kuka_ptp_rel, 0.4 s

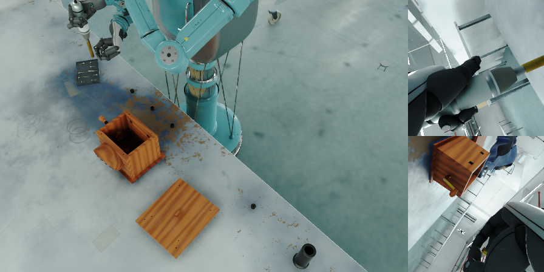R joints 24 40 -65 132 -36 -49 -13, 439 -78 226, 97 -15 -19, 16 99 1, 0, tips 18 40 105, 19 53 107, 7 44 68. L joints 62 -1 -68 114 -17 -102 -12, 498 -28 384, 78 51 -37, -57 82 -8, 0, tips 64 -97 78, 21 -30 75, 5 -29 62. Torso joints 346. Base. Camera 800 882 1042, -40 -43 -80, -74 67 1

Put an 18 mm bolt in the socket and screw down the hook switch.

R: PTP_REL {A1 0.62, A2 -3.07, A3 0.63, A4 -2.41, A5 -0.13, A6 -2.35, A7 -0.52}
